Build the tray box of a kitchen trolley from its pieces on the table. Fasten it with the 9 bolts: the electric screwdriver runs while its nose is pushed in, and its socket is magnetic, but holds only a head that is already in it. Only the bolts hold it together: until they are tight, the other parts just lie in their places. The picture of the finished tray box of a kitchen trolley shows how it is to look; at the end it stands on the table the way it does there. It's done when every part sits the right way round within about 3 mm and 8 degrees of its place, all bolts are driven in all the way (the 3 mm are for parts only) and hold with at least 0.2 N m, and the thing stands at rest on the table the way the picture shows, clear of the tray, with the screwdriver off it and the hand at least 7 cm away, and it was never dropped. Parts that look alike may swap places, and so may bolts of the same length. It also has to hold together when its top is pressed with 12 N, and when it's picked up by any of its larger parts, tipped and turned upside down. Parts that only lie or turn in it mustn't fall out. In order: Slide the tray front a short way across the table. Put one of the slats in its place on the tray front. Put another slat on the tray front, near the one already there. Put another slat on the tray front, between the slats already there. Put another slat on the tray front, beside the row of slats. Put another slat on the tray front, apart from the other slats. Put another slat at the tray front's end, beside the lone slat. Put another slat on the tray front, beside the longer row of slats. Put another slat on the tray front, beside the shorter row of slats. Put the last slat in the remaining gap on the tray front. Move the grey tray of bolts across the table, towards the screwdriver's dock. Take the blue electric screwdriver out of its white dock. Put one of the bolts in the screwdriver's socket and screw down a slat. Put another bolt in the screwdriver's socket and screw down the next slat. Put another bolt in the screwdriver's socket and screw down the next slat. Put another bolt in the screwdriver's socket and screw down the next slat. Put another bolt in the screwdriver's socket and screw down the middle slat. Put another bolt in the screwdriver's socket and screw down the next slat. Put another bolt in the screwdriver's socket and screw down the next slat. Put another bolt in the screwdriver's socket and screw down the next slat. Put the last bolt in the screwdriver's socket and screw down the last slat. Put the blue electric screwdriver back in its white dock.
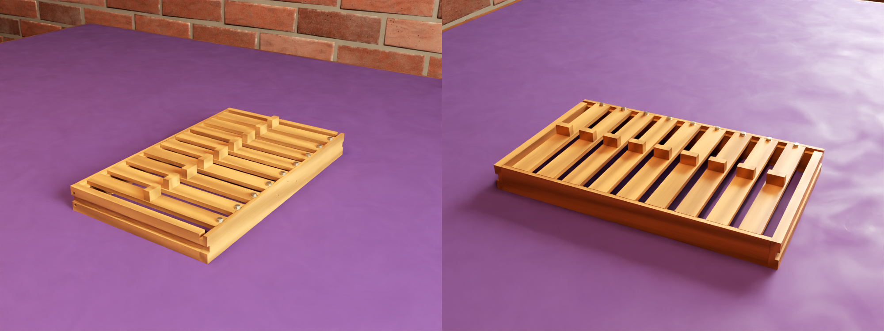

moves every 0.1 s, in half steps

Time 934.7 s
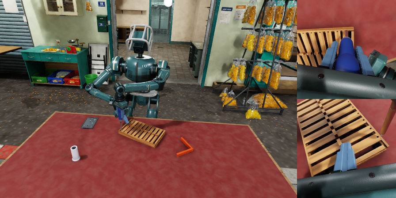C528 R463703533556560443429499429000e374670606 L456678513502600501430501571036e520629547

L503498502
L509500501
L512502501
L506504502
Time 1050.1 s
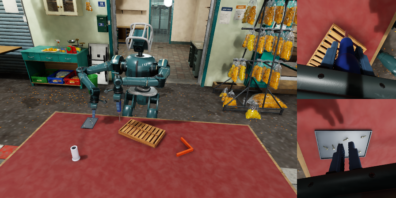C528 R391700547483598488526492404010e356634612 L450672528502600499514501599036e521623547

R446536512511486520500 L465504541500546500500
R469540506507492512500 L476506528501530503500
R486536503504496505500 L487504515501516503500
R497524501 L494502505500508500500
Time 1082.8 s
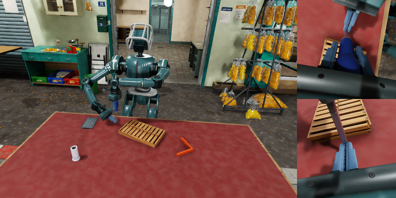C528 R437707540581544462458499409002e362663621 L443677535501600499539501592036e516626548

L502502501
L497502508
L495502504
L499500494
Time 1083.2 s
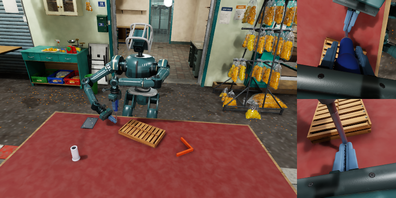C528 R437708540581544462458499409002e362663621 L443677535501600498539501592036e516626549

L503500495
L505502506
L501502506
L494500498
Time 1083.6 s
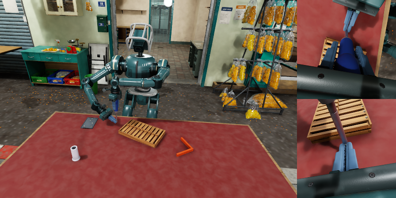C528 R437708540581544462458499409002e362663621 L443677535501600498539501592036e517626548

L495500497
L503502499
hold
L502500501
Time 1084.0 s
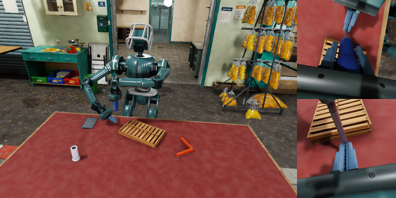C528 R437708540581544462458499409002e362663621 L444677535501600499539501592036e516626548

L497500501
hold
hold
hold
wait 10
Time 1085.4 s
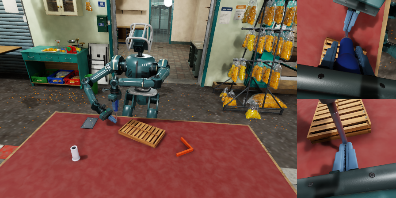C528 R437708540581544462458499409002e362663621 L443677535501600499539501592036e516626549

L500502500500498500500
L500502500500484500500
L500500500500468500500
L500500500500462500500
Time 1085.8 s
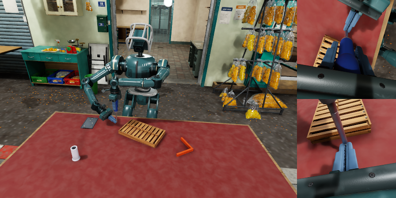C528 R437708540581544462458499409002e362663621 L443677535502600499525501597036e516626549

L497500501500462500500
L497500501500460500500
L497500501499460502500
L500500500501460503500
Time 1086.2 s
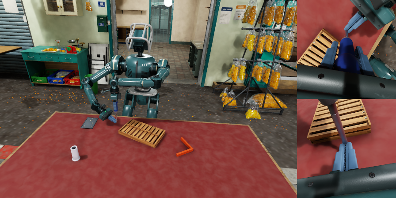C528 R437707540581544462458499409001e362663621 L443677536502600499495501600036e515625549

L500500500501460503500
L499500502499460502500
L497498501500462500500
L497498501502462501500
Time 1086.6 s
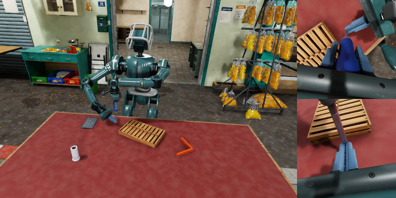C528 R437707540581544462458499409002e362663621 L443677536503600500466501594036e515626549

L498498499501460503500
L500498500499460502500
L500500500499460502500
L498500499499462502500
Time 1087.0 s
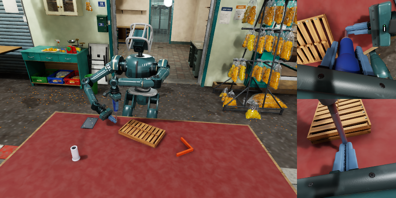C528 R437707540581544462458499409001e362663621 L443677537502600500440501580036e515625549

L498500499501464503500
L498498499499476502500
L500496500
hold
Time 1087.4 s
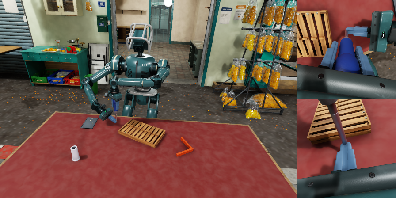C528 R437707540581544462458499409000e362663621 L443676537502600500429501571036e515625549

hold
hold
hold
hold
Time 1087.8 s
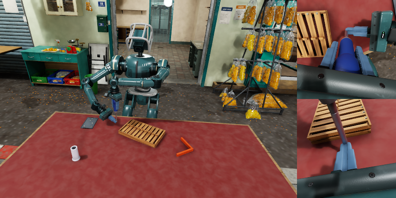C528 R437707540582544462458499409000e362663621 L443676537502600500430501571036e515625549

L500498500
L500496500
L500496500
hold
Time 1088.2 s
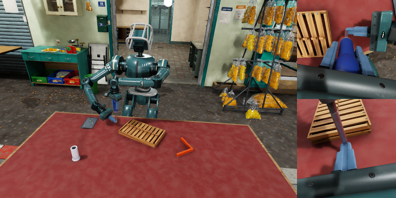C528 R437707540582543462458499409000e362663621 L443676537502600500430501571036e515625549

hold
hold
hold
hold
L500496500
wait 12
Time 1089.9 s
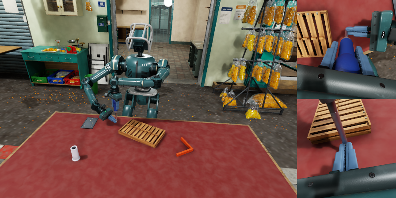C528 R437707540582543462458499409002e362663621 L443676537502600500430501571036e515625549

R500502500500500500514
R500502500500500500508
L501500503
hold
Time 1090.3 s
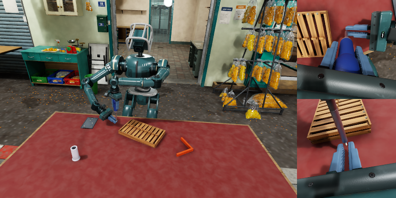C528 R437708540582543462458499409010e362663621 L443676538502600500430501571036e515625549

hold
L500496500
L500490500
L500482500
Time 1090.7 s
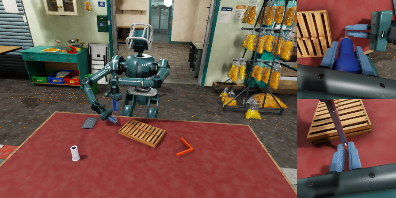C528 R437708540582543462458499409010e362663621 L443676538502600500430501571036e516625549

L502478501
L505480496
R500500500500500500491 L512486486
R506496499502500501500 L525492474
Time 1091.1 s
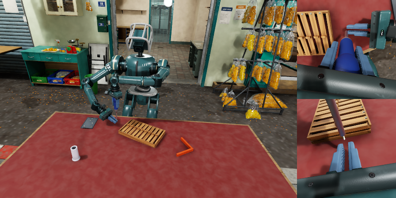C528 R437707540582543462458499409009e362663621 L444672536502600500430501571036e516623548

R509488497 L539496461
R526482491502504504500 L552496448
R543480486503506507500 L560496440
R564480481504508508500 L566496436
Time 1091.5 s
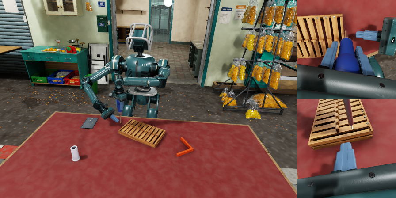C528 R443704538579546461456500410000e362660617 L455672526502600500430501571036e525623547

R580486475507510512500 L567496434
R576490477505508511500 L555496443
R553492483504506505500 L540498459
R537496489505506503500 L528498473500500500500
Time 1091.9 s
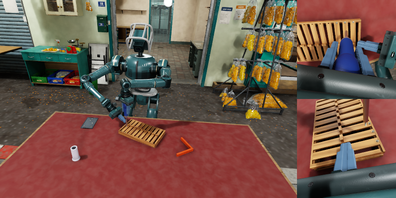C528 R458702533574552458451500413000e368648600 L467671514501600500430501571036e532623546

R531498490504506505500 L526498476
R534496489504504505500 L527498475
R545498487504506505500 L531502468
R561500478504510508500 L538510463
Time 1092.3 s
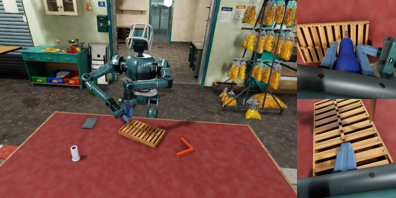C528 R466701531571556457448500415000e373645593 L472672508501600500430501571036e535623546

R563502475504510508500 L536518464
R550508481503508507500 L527522475
R530512489502506504500 L515520486
R511510495 L503514495
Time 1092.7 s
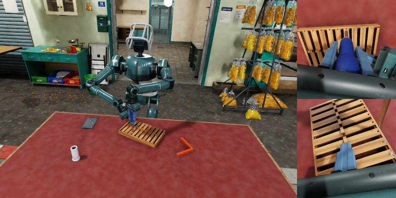C528 R477702527565561454443500418000e382654589 L478676503501600501430501571036e538625546

R503506499 L498508499
R500504500
hold
hold
hold
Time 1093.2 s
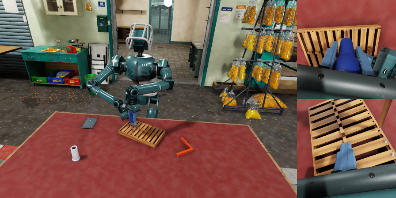C528 R478703527565561454442500418000e383655589 L478677502501600500430501571036e538626546

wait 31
L500500500
L500504500
L500506500
L498506499
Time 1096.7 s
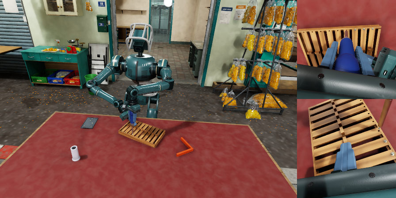C528 R477703527565561454442500418000e383655589 L478678502501600500430501571036e537626546

L498504499
L500504500
L502504501
hold
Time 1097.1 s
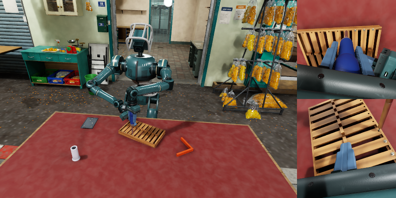C528 R477703527565561454442500418000e383655589 L478680502502600500430501571036e537627546

L500502500
hold
L499502502
L499502502
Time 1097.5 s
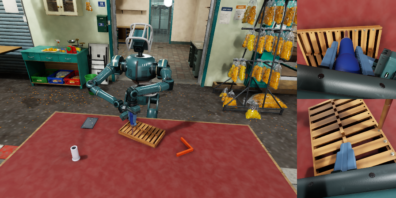C528 R477703527565561454442500418000e383655589 L478680502502600500430501571036e537627546

L500502500
L500502500
L500502500
hold
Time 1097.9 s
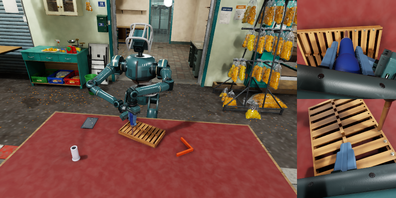C528 R477703527565561454442500418000e383655589 L478681502502600500430501571036e537628546

L500500500
hold
L502502501
hold
L502504501
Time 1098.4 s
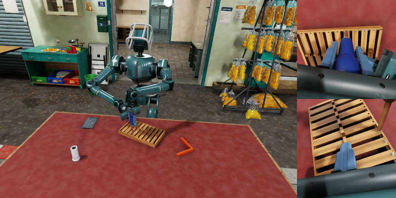C528 R477703527565561454442500418000e383655589 L478682502501600500430501571036e538628546

L500498500
hold
hold
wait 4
L503500499
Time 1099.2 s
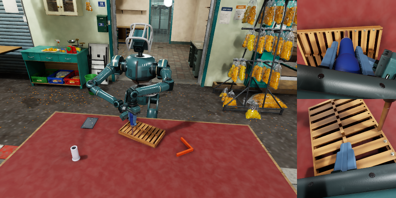C528 R477703527565561454442500418000e383655589 L478682502501600500430501571036e538628546

L504502498
hold
L497504501
L493504503
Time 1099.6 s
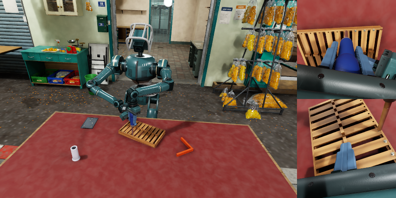C528 R478703527565561454442500418000e383655589 L478682502501600500430501571036e537628546

L492504504
L494502501
L498502496
L503504495
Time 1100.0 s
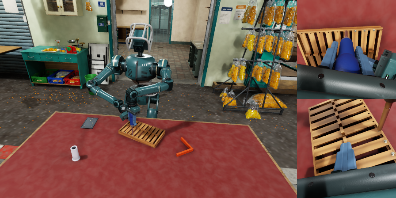C528 R477703527565561454442500418000e383655589 L478682502502600501430501571036e536628546

L505504496
L506504499
L502504504
L498504506
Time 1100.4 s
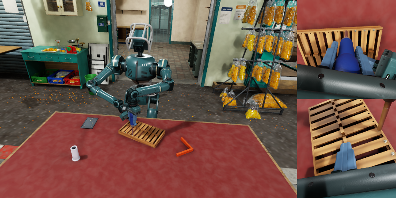C528 R477703527565561454442500418000e383655589 L478682502501600500430501571036e538628546

L495504507
L498504503
L500504500
hold
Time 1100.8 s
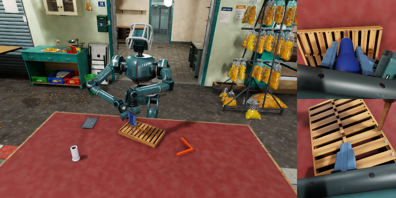C528 R477703527565561454442500418000e383655589 L478682502501600500430501571036e538628546

L502504501
hold
hold
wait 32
L500508500
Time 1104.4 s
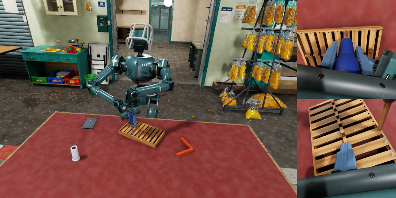C528 R477703527565561454442500418000e383655589 L478682503501600500430501571036e538628546

L500512500
L500514500
L500514500
L500514500
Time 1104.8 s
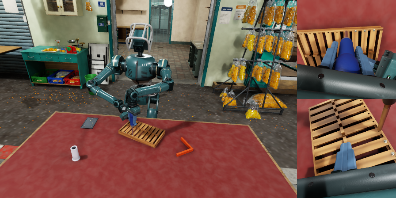C528 R477703527565561454442500418000e383655589 L478683502501600500430501571036e537629546

L500514500
L500516500
hold
hold
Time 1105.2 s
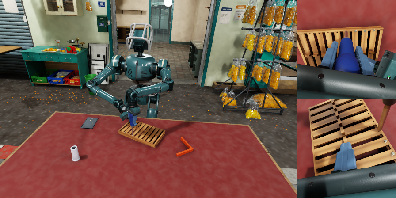C528 R477703527565561454442500418000e383655589 L478683502501600500430501571036e537629546

hold
hold
L502516501
hold
